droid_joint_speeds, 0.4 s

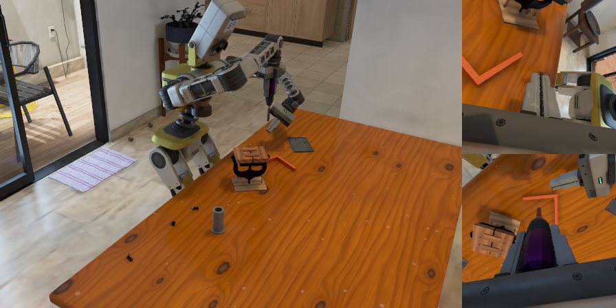R joints 115 5 -79 89 -64 102 -71, 336 54 332, 0 1 -100, 32 95 1, 32. L joints 56 69 -71 118 -50 58 -40, 318 120 133, -21 -83 -51, -86 -10 50, 2. Torso joints 346. Base. Camera 1086 -1568 993, -44 77 -47, 86 51 3

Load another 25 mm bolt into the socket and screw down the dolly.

[-0.01, -0.01, -0.01, 0.01, -0.01, 0.00, 0.00, 0.80, -0.70, 0.03, 0.44, 0.10, 0.81, -0.53, -1.76, 1.00, 0.000, 0.000, 0.000, 0.000]
